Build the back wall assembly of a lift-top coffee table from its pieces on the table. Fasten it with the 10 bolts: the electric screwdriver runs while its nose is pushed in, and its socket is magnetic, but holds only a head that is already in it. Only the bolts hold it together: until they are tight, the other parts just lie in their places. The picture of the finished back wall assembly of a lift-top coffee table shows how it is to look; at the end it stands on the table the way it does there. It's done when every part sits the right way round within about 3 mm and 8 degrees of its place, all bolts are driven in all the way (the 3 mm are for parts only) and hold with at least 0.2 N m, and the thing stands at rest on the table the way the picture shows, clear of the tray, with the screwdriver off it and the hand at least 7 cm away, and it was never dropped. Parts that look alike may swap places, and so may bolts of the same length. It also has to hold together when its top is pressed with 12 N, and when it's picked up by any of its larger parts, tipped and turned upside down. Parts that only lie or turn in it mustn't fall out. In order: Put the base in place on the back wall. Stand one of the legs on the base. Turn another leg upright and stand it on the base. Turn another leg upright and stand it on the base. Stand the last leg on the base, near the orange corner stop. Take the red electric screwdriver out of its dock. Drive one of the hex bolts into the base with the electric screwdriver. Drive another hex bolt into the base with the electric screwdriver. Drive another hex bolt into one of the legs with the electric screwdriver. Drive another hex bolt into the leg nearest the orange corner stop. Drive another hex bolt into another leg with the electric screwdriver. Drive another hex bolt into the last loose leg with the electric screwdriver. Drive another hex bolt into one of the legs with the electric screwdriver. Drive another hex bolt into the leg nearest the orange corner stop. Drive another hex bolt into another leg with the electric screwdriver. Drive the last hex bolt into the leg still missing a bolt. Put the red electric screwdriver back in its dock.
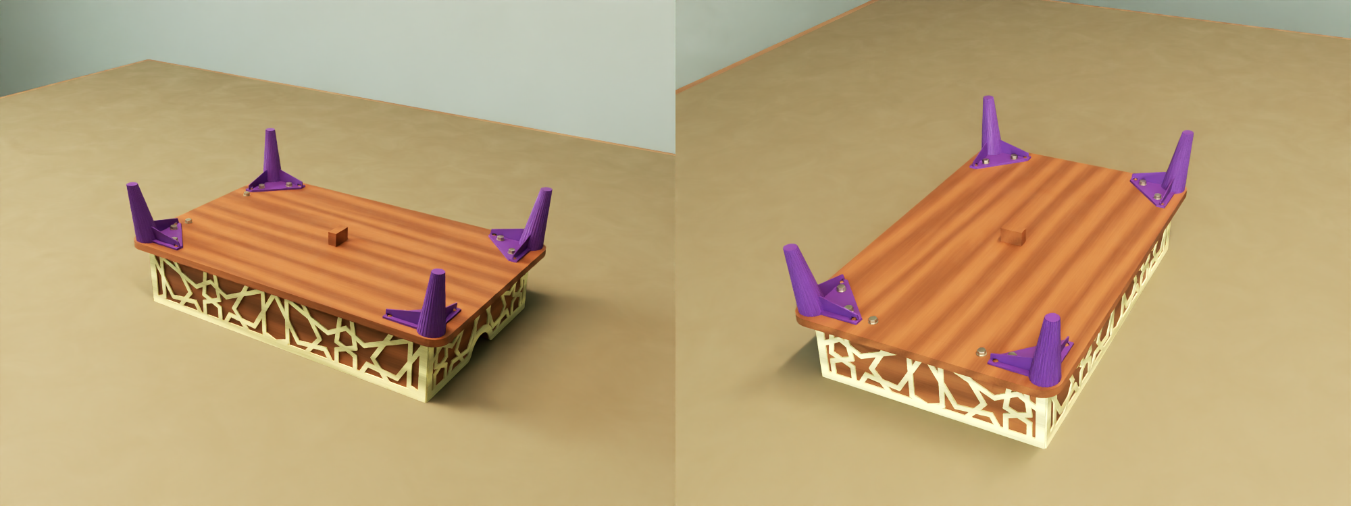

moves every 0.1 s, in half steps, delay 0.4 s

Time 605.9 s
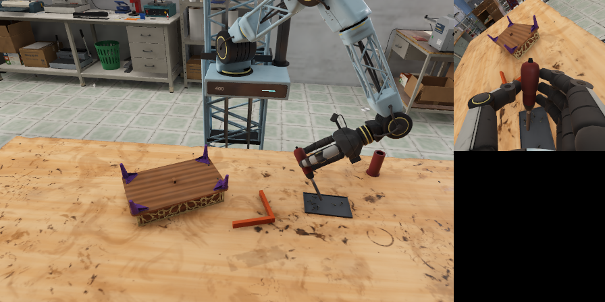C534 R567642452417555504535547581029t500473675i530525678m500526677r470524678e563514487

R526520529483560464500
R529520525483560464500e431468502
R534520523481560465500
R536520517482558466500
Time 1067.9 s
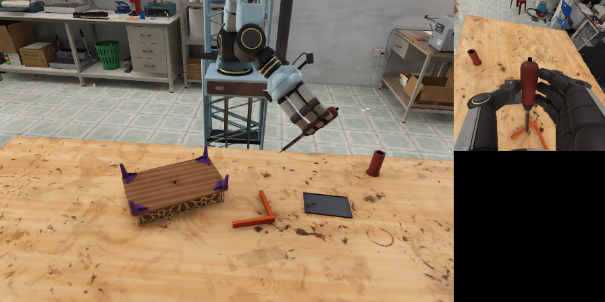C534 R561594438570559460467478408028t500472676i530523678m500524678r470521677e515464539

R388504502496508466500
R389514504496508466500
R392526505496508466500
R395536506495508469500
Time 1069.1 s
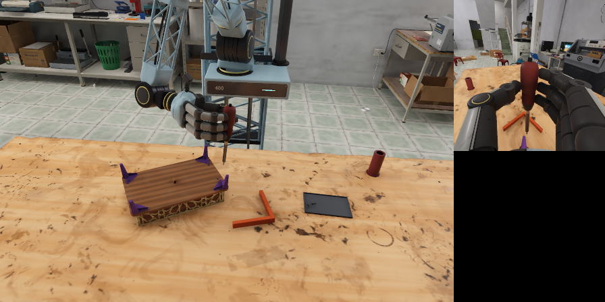C534 R498601439583503444444499417028t500472676i530523678m500524678r470521677e478491499

R500522500
R502508499
R501500502
hold
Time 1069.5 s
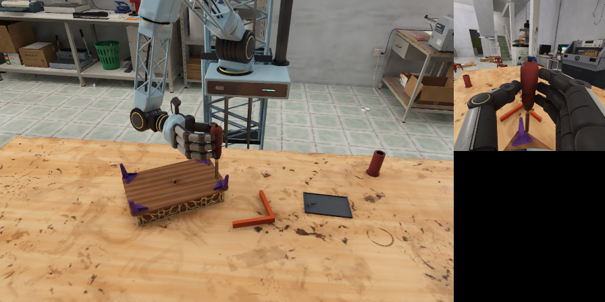C534 R491616440582497443443502418028t500472676i530523678m500524678r470521677e464507490

hold
hold
hold
hold
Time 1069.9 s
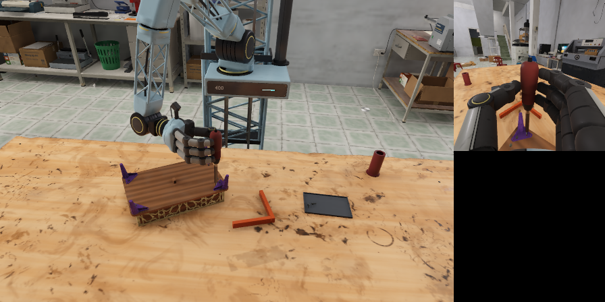C534 R491619440582498443443502418028t500472676i530523678m500524678r470521677e463509489

hold
hold
hold
hold
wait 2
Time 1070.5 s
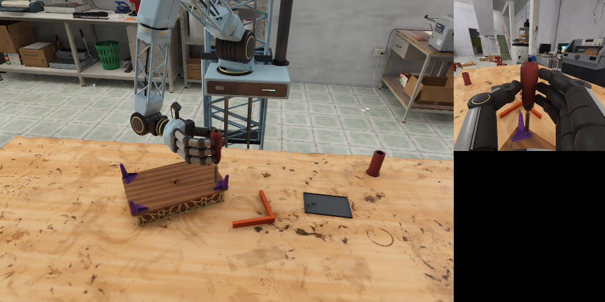C534 R491620440582498443443502418028t500472676i530523678m500524678r470521677e463509489

hold
hold
hold
hold
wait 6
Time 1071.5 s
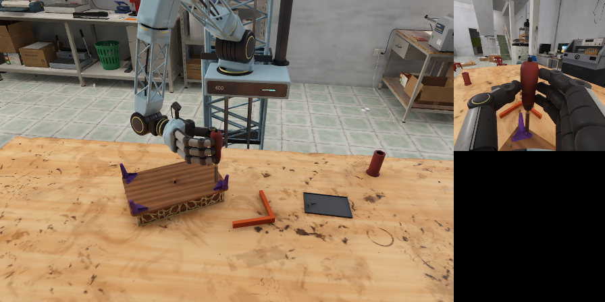C534 R491620440582498443443502418028t500472676i530523678m500524678r470521677e463509489

hold
hold
hold
hold
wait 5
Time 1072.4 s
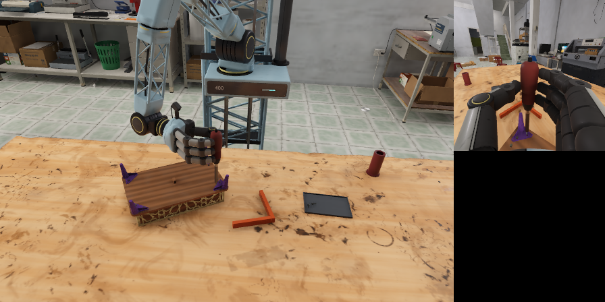C534 R491620440582498443443502418028t500472676i530523678m500524678r470521677e463509489

hold
hold
hold
hold
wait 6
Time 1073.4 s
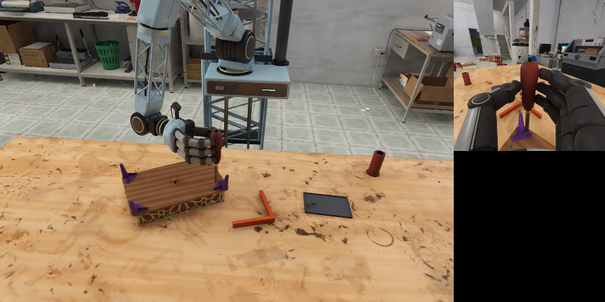C534 R491620440582498443443502418028t500472676i530523678m500524678r470521677e463509489

hold
hold
Rr500490497
hold
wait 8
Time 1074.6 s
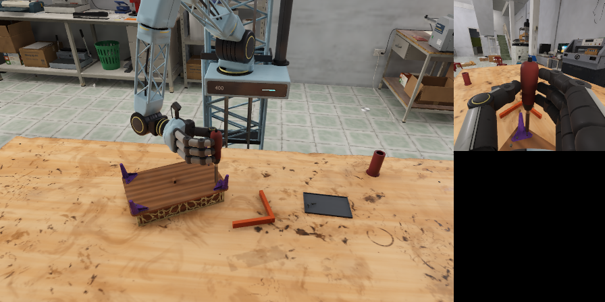C534 R491620440582498443443502418028t500472676i530523678m500524678r470521678e463509489

hold
hold
hold
hold
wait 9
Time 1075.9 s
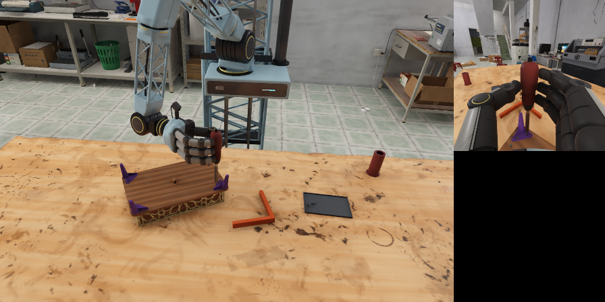C534 R491620440582498443443502418028t500472676i530523678m500524678r470521678e463509489

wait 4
R500502500
R497506499
R497508499
R499506498
R502504499
R504504498
hold
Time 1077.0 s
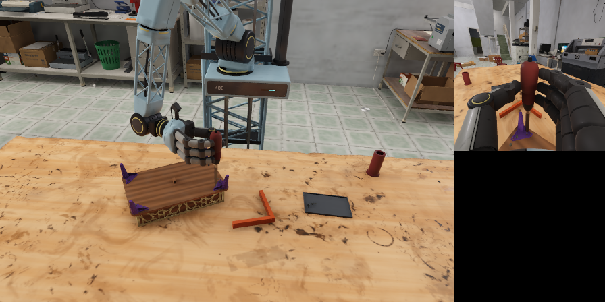C534 R491620439582498443443502418028t500472676i530523678m500524678r470521678e463510489

R502504499
R502504499
hold
R500502500
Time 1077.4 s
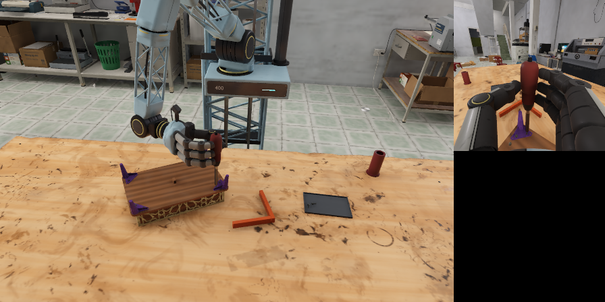C534 R491622439582498443443502418028t500472676i530523678m500524678r470521678e463511488

R498502501
R498504501
hold
R500502500
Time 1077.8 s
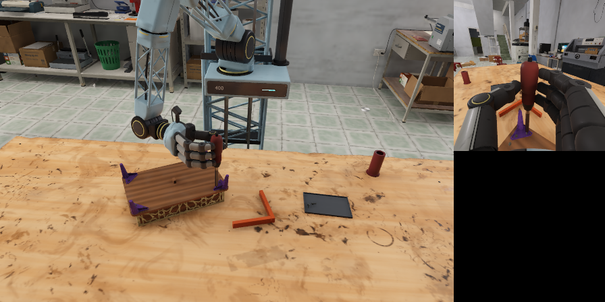C534 R492622439582498443443502418028t500472676i530523678m500524678r470521677e462512487

R500504500
hold
R501504502e486504507
R500506500e477502512
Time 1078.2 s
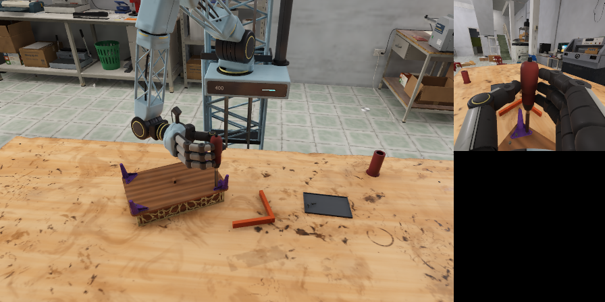C534 R492623439582498443443502418028t500472676i530523678m500524678r470521678e462512487

R498506501e473504514
R500498500e504500498
hold
hold
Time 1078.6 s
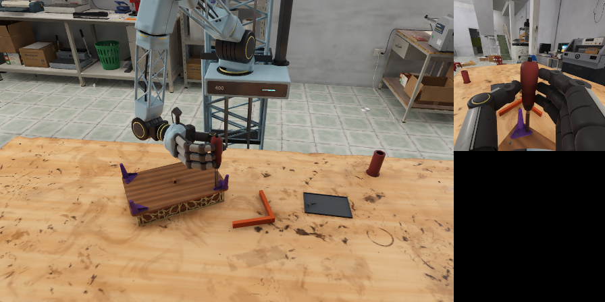C534 R492624439582498443443502418028t500472676i530523678m500524678r470521678e461513487

hold
hold
hold
hold
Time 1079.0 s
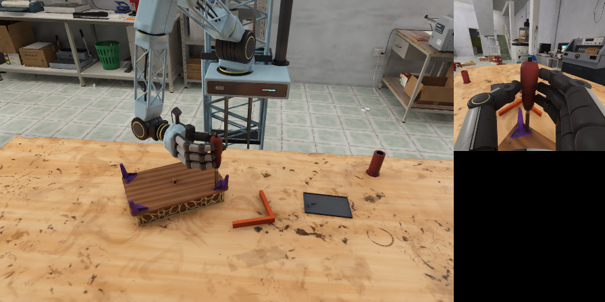C534 R492624439582498443443502418028t500472676i530523678m500524678r470521678e460512488

hold
hold
hold
hold
R500498500
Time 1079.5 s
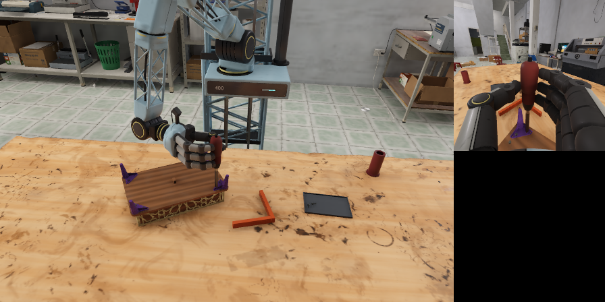C534 R491624439582498443443502418028t500472676i530523678m500524678r470521678e460513488

hold
R500500500
R500502500
R500504500
hold
R500506500
R502506499
hold
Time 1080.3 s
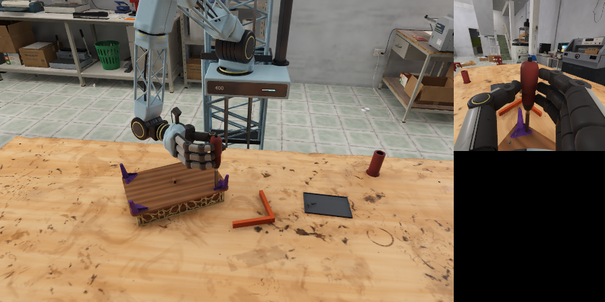C534 R491624439582498443443502418028t500472676i530523678m500524678r470521678e460512488

hold
R501504502
Rr500490496
R499506503
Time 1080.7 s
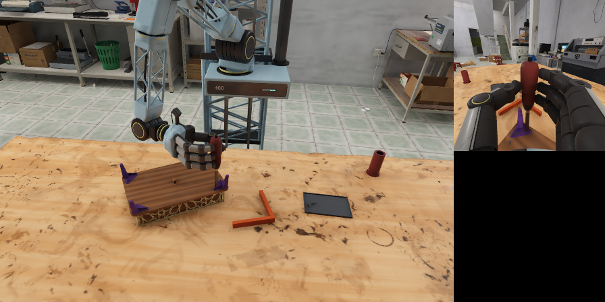C534 R491624439582498443443502418028t500472676i530524678m500524678r470521677e460513488

hold
Ri500489497
R499504498
hold
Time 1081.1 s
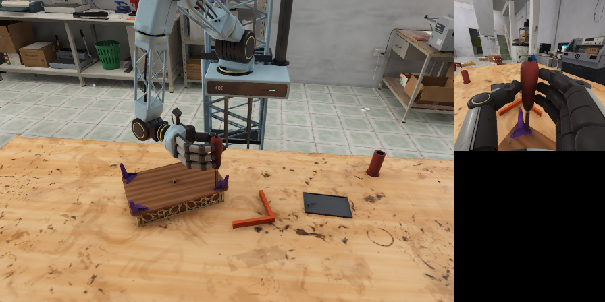C534 R492624439582498443443502418028t500472676i530524678m500524678r470521677e460513488

hold
hold
hold
R499506498
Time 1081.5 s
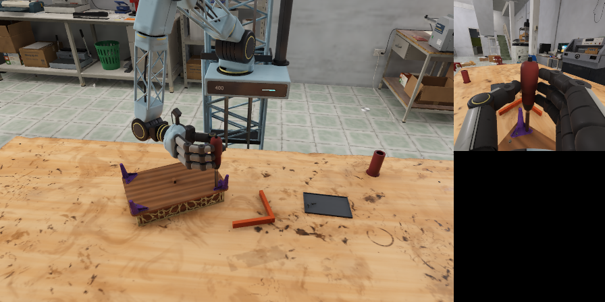C534 R491624439582498443443502418028t500472676i530524678m500524678r470521677e460513488

hold
R500504500i500488496
Rr500490497
hold
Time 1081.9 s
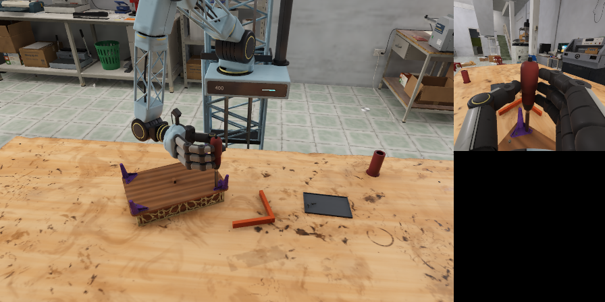C534 R491624439582498443443502418028t500472676i530524678m500524678r470521677e460513488

Rt500523492
hold
hold
hold
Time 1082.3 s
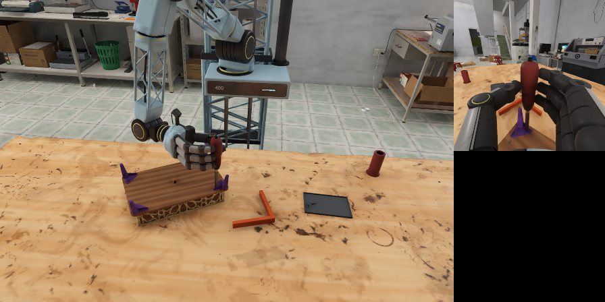C534 R491625439582498443443502418028t500472676i530524678m500524678r470521677e459514487

hold
hold
hold
hold
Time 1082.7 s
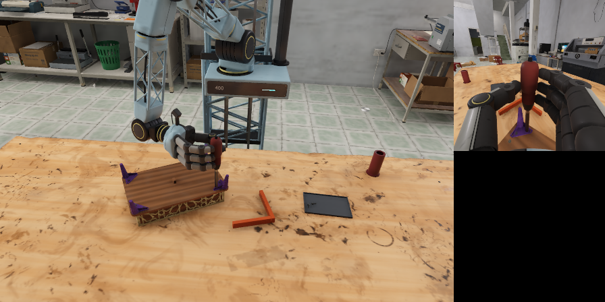C534 R491625439582498443443502418028t500472676i530524678m500524678r470521677e459514487

hold
hold
R500500500t500521492m500488496
Rt500510497i500495499m500494499r500495499
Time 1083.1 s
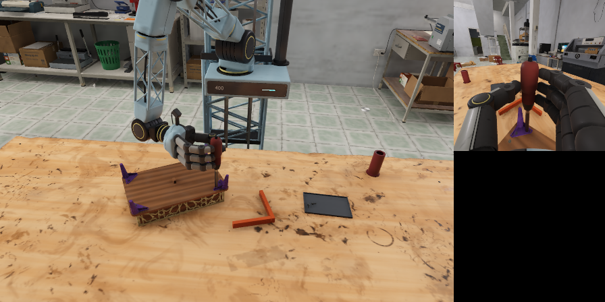C534 R491625439582498443443502418028t500472676i530524678m500524678r470521677e460514487

Rt500499500i500500501m500500501r500500501
Ri500501500m500501500r500501500
hold
Rt500500499i500501499m500501499r500501499
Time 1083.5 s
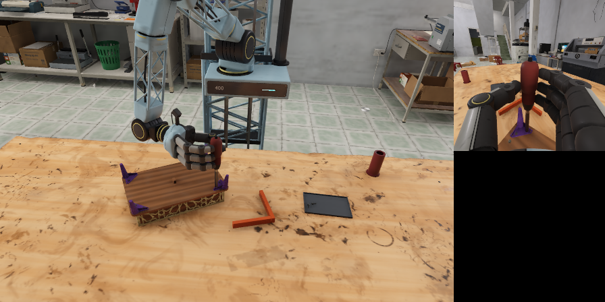C534 R491624439582498443443502418028t500472676i530524678m500524678r470521677e460513488

Rt500499500i500502500m500501500r500502500
Rt500495500i500506500m500506500r500506500
Rt500495500r500507500
Rt500496500
